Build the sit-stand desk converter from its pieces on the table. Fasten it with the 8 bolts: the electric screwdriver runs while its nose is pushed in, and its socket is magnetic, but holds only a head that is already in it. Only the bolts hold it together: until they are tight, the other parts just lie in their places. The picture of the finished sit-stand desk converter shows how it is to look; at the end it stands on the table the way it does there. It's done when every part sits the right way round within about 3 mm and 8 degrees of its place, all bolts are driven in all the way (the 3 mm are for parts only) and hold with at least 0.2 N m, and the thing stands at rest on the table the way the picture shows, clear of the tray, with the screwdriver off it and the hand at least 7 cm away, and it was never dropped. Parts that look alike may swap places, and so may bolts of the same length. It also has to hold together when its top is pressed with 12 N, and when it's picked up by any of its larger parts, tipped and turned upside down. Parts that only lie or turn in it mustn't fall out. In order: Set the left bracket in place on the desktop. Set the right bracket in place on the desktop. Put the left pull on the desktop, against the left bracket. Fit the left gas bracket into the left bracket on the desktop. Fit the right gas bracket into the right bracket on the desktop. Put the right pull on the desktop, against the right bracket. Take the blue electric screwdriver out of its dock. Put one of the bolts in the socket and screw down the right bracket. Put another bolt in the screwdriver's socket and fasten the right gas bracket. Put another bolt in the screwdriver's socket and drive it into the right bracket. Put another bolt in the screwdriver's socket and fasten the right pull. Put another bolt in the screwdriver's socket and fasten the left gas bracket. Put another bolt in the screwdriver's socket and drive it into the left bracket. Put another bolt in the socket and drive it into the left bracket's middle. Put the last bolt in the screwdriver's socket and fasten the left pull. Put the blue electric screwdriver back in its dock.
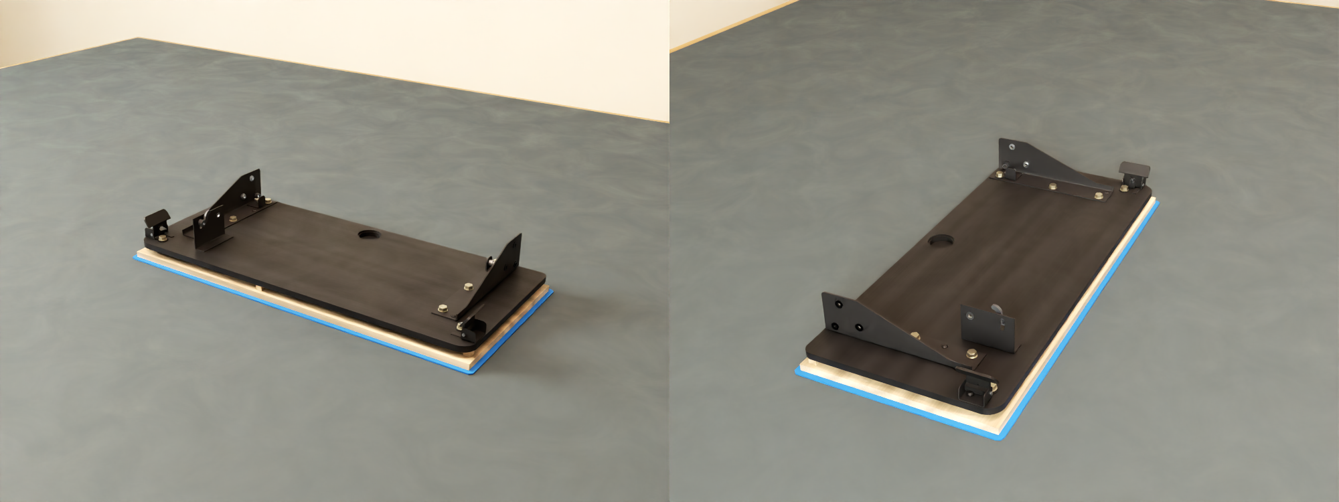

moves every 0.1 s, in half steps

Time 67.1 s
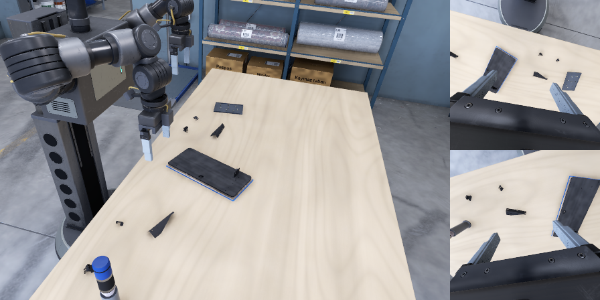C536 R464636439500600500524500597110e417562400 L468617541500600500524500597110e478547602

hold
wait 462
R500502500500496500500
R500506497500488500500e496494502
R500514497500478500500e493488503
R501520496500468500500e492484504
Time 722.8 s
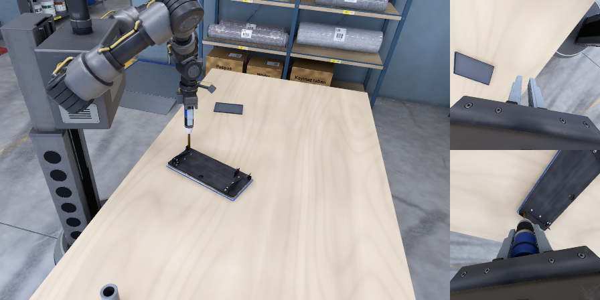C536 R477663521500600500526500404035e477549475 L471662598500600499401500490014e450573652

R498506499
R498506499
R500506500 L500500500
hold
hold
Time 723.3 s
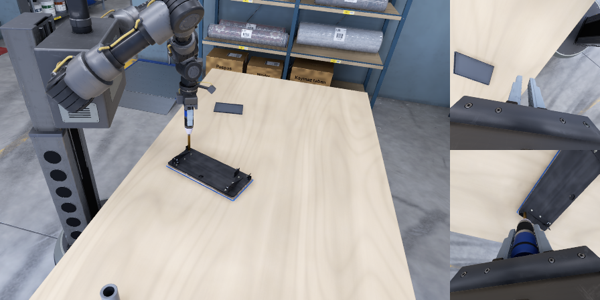C536 R477663521500600500526500404035e477548476 L471662598500600499401500490014e451573652

hold
hold
hold
hold
hold
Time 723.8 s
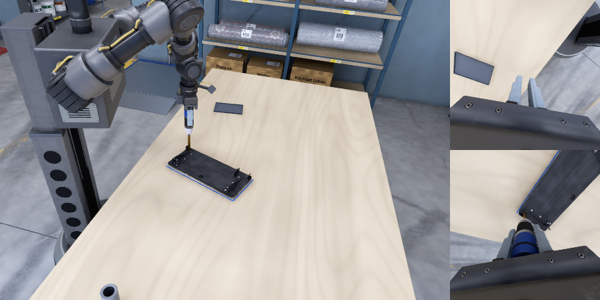C536 R477663521500600500526500404035e477549476 L471662598500600499401500490014e451573652

hold
hold
hold
hold
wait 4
R500506500
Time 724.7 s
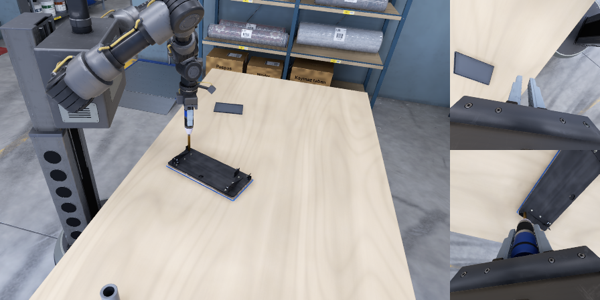C536 R477663521500600500526500404035e477549476 L471662598500600499401500490014e451573652

hold
R500506500
L500500500
hold
R498506499
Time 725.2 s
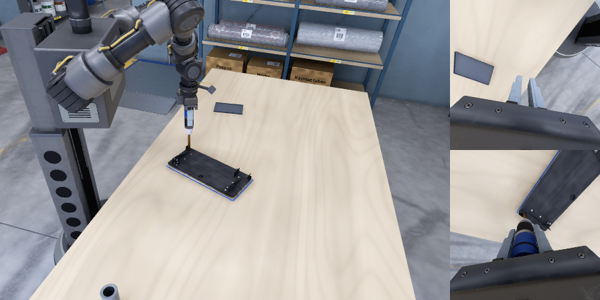C536 R477663521500600500526500404035e477549476 L471662598500600499401500490014e451573652

hold
hold
hold
R500506500
hold
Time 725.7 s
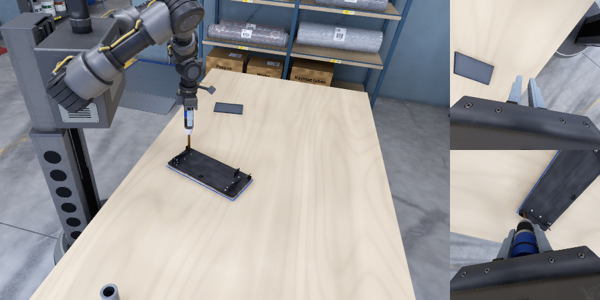C536 R477664521500600500526500404035e477549476 L471662598500600499401500490014e451573652

hold
hold
hold
hold
R500506500
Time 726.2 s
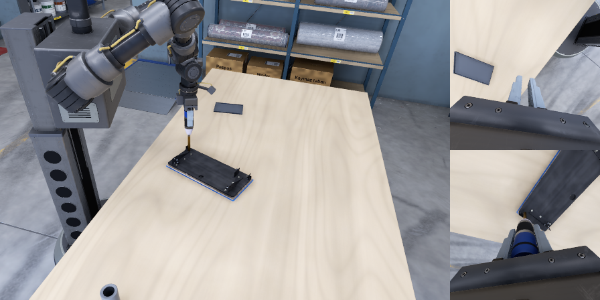C536 R477664521500600500526500404035e477549476 L471662598500600499401500490014e451573652

hold
hold
R498506499
hold
hold
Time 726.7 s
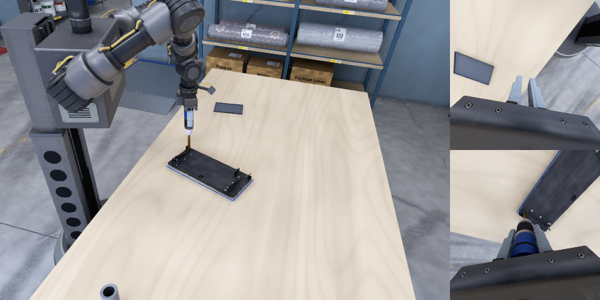C536 R477664521500600500527500404035e477549476 L471662598500600499401500490014e451573652

hold
R500506500
hold
hold
hold
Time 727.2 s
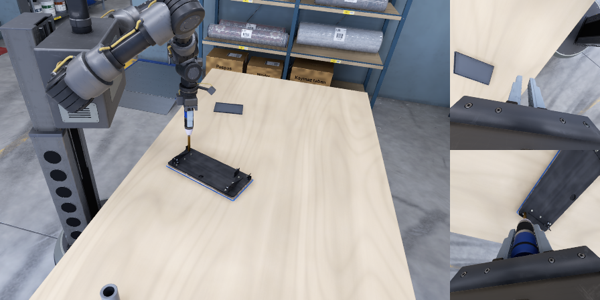C536 R477664521500600500526500404035e477549477 L471662598500600499401500490014e451573652

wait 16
R500504500
R500500500
R500496500
R498494499
R498492499
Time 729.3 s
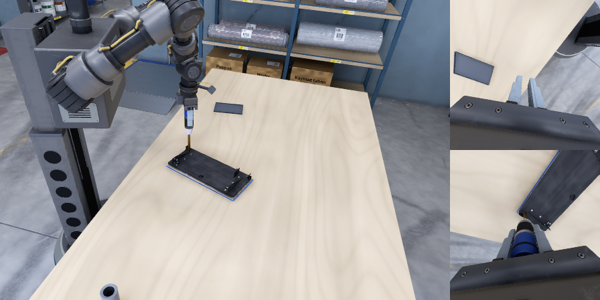C536 R477663521500600500526500404035e477549476 L471662598500600499401500490014e451573652

R498490499
R499490502
hold
R500496500
hold
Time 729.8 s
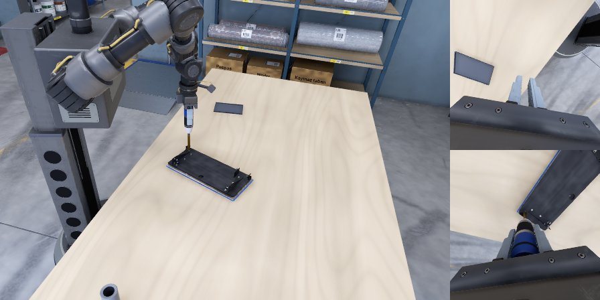C536 R477662521500600500526500404035e477548476 L471662598500600499401500490014e450573652

hold
hold
hold
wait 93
R498494499
R498490499
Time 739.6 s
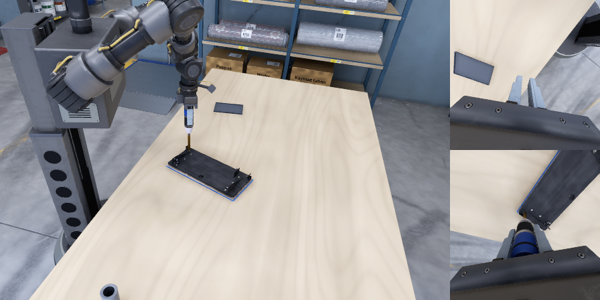C536 R477662521500600500526500404035e477548475 L471662598500600499401500490014e451573652

R500480500
R500472500
R503462495500496500500
R509458487500494500500
R520458472500488500500e481470464
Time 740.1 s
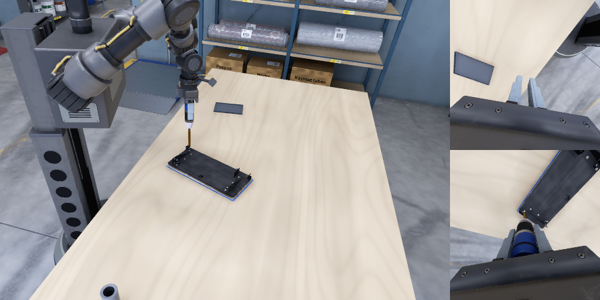C536 R478655520500600500529500404035e474543472 L471662598500600499401500490014e451573652

R530464458500482500500
R542470442500474500500
R551474429500470500500e506504420
R559476422500466500500e516520406
R559480417500464500500e514528404
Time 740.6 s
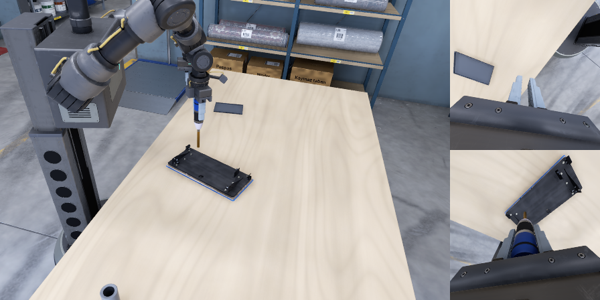C536 R489647505500600500550500413035e473542454 L471662598500600499401500490014e451573652

R561480416500464500500e509526413
R558478419500464500500e505526417
R561476418498462499500e502526425
R562478417500462497500e499526433
R561480416500464500500e498528437
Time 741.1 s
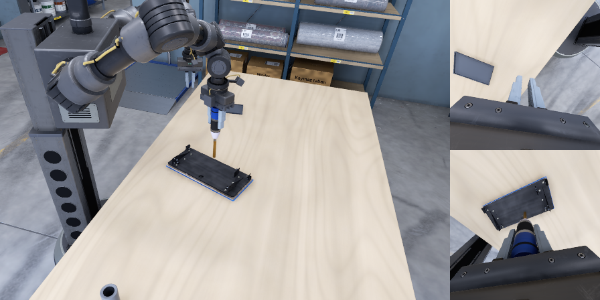C536 R505642483500600500575500434035e475549433 L471662598500600499401500490014e450573652

R561478416500464500500
R561478416498462499500
R559476417498462499500e491506474
R559476417498464499500
R558480416500466500500e500510483
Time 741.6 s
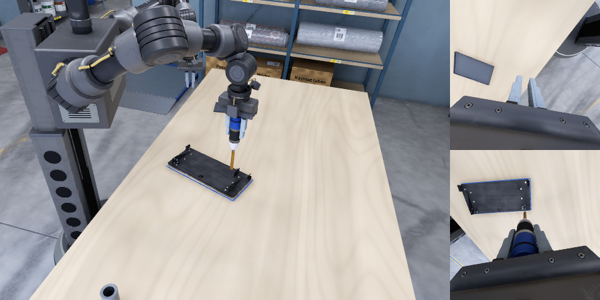C536 R521637462499600500592501462035e473552424 L471662598500600499401500490014e450573652

R558482419500468497500
R554488425498472499500
R551492433498480499500
R545496441498486499500
R537502452e516522504
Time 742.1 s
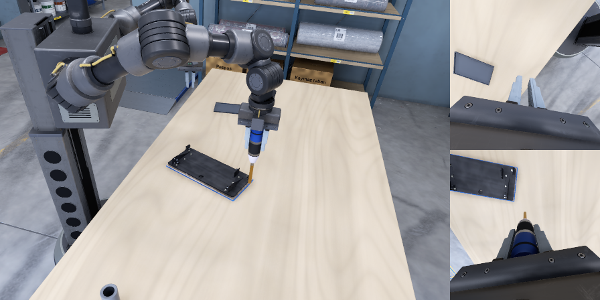C536 R535635443500600500598500482035e475554424 L471662598500600499401500490014e451573652

R528506464
R517506476500500500500
R510502485
R505498494
R501496498
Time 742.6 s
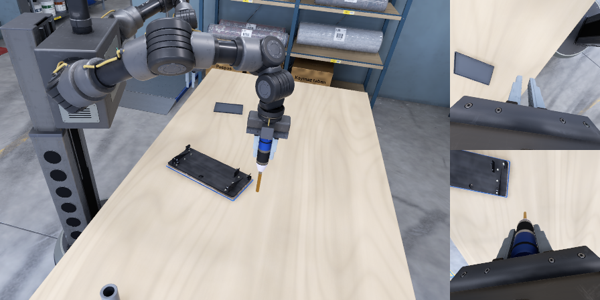C536 R539637436500600500599500483035e478558425 L471662598500600499401500490014e450573652

hold
hold
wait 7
B500500499
R495498494 L502500497 B500500492
R486498478500504500500 L509500487500504500500 B500500480
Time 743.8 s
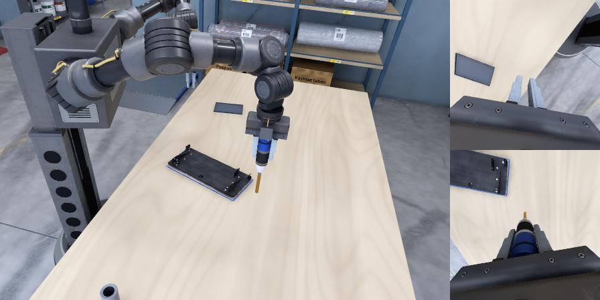C536 R538636434500600500598500482035e477558424 L472662597500600499400500491014e451573652

R475498455500508500500 L520498472500508500500 B500500466
R466498438501510498500 L524496460502510501500 B500500455
R459498436501510498500 L524498456500512500500 B500500444
R456498444502512501500 L520500458501512498500 B500500435
R457496454502510501500 L516500464501510498500 B500500428
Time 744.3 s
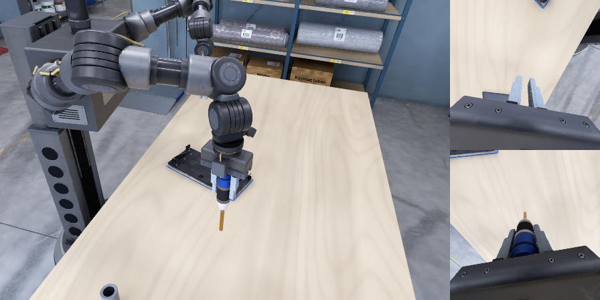C536 R507637392500600501589500455035e450557397 L489662567500600500402500520014e479572628

R463496466500508500500 L511498471500508500500 B500500424
R470496476 L507498476 B500500421
R477496484499504502500 L504500484498504499500 B500500420
R486496492 L501500491 B500500421
R494496501 L500500500 B500500424
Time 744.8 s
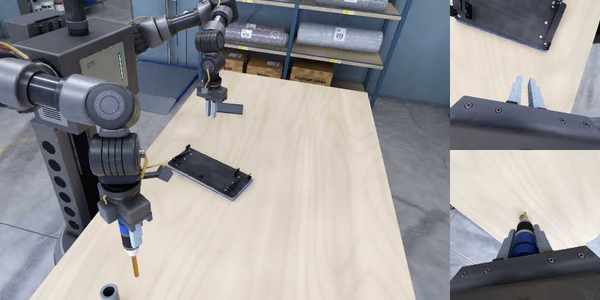C536 R459637357499600500570501429035e405557378 L498662529500600499413500550014e506572590

R509496509498498499500 L499498509500498500500 B500500431
R522496514498496499500 L499500519500496500500e497494515 B500500438
R536496518500494500500 L500500527500494500500 B500500448
R548496522500492500500 L502500536500492500500 B500500460
R560496523500490500500 L506500543500490500500 B500500471
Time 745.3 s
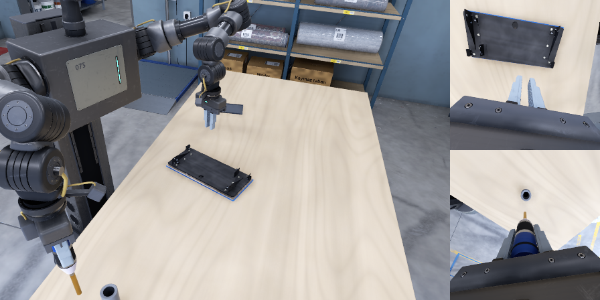C536 R435637348500600500560500420035e381557377 L498662511500600500421500562014e517572566

R566496525500490500500 L505502548500490500500 B500500484
R570494526500490500500 L504502550500490500500
R566496525498490499500 L502500548500490500500
R548496519498492499500 L502500536500492500500
R526498511500494500500 L499498522500494500500
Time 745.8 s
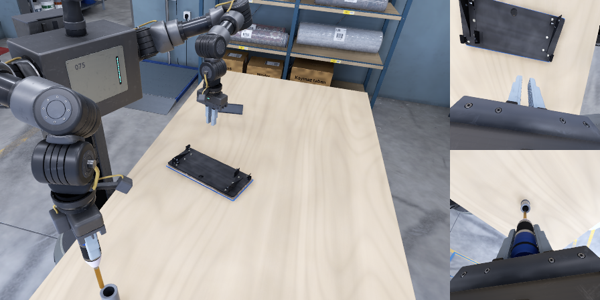C536 R446636352500600500564500423035e391558382 L499662519500600499418500557014e518573573

R508498503500498500500
R502500501 L499498502
hold
R500496503
hold
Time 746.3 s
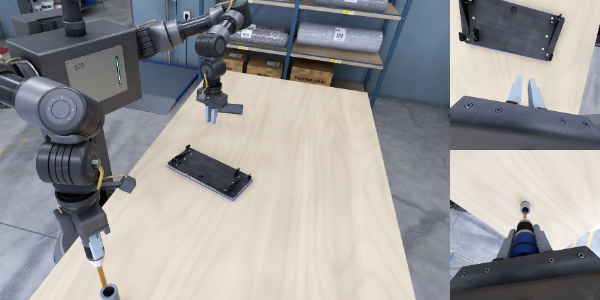C536 R447637352500600500565500424035e392558383 L499662520500600500417500556014e518573575

hold
hold
hold
hold
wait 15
R502500501
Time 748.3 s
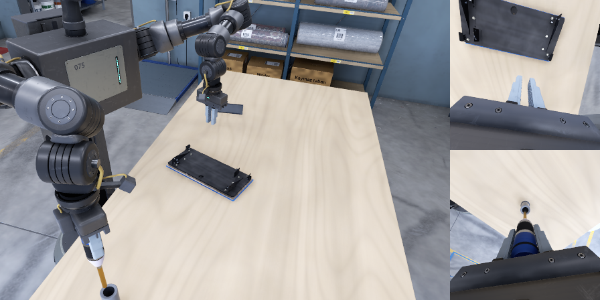C536 R447637352500600500565500424035e392558383 L499662520500600500417500556014e518573575

R502504501
R503516502
R503528502
R503540502
R502550501
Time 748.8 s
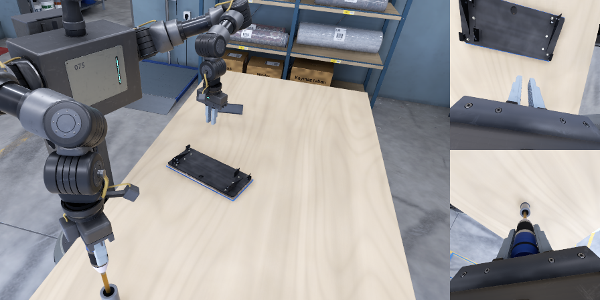C536 R448644353500600500565500424035e393561381 L499662520500600500417500556014e518573575

R500556500
R500558500e498546476
R499558502
R497556500
R499546502
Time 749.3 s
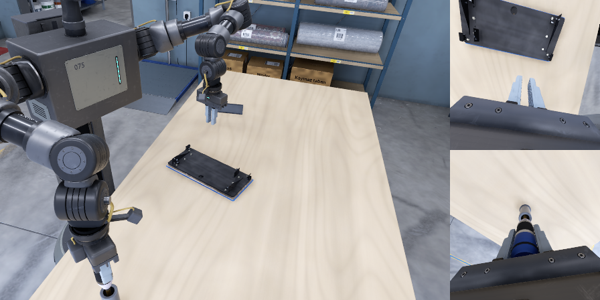C536 R448659353500600500565500424035e393571376 L499662520500600500417500556014e518573575

R500532500
R502522501e500522493
R499516502
R499512502
R500510500
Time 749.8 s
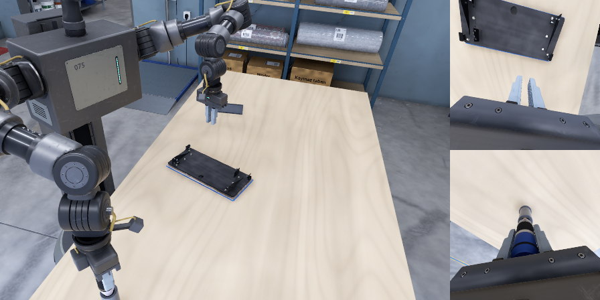C536 R448665353500600500565500424035e393577374 L499662520500600500417500556014e518573575

R500508500
R499506502
R499502502
hold
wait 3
R499500502500500500521
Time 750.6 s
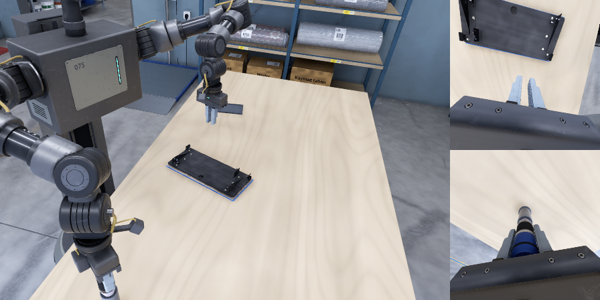C536 R448666353500600500565500424035e393577374 L499662520500600500417500556014e518573575

R499502502
hold
hold
R500500500
R500496500
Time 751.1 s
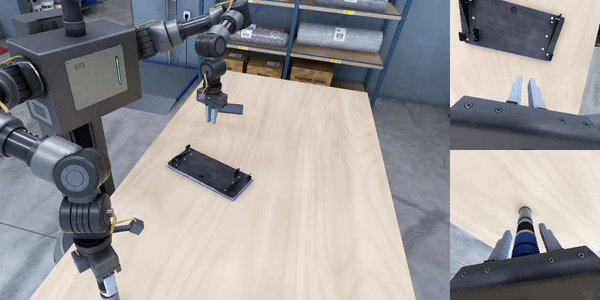C536 R448667353500600500565500424056e393578374 L499662520500600500417500556014e518573575

R500490500
R500478500
R500464500
R500448500
R499436502
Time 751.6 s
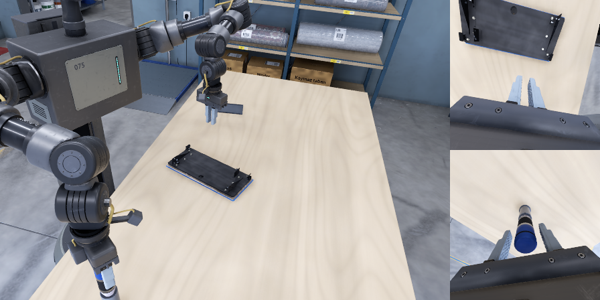C536 R448660353500600500565499424056e392574375 L499662520500600500417500556014e518573575

R500428500
R501426498
R500434500
R500446500
R500462500
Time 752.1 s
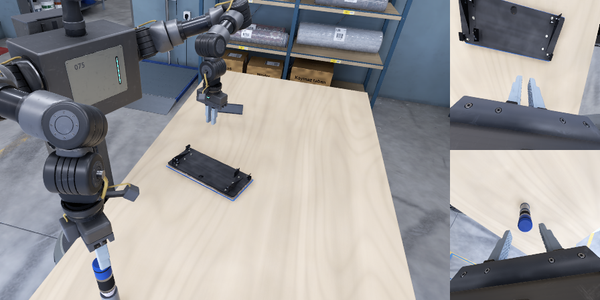C536 R448642353501600500565499424056e392564379 L499662520500600500417500556014e518573575

R500474500
R500486500
hold
hold
hold
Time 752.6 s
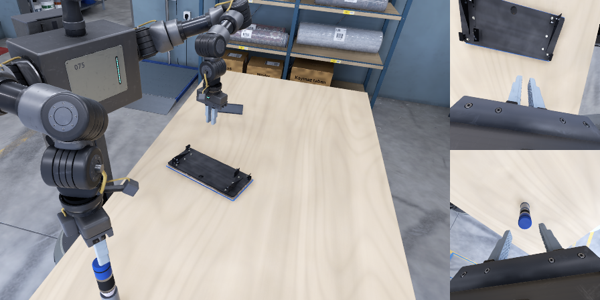C536 R448639353500600500565500424056e393562380 L499662520500600500417500556014e518573575

hold
hold
hold
hold
hold
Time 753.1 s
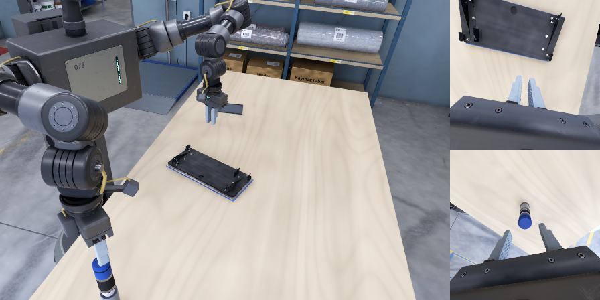C536 R448639353500600500565500424056e393563380 L499662520500600500417500556014e518573575

done
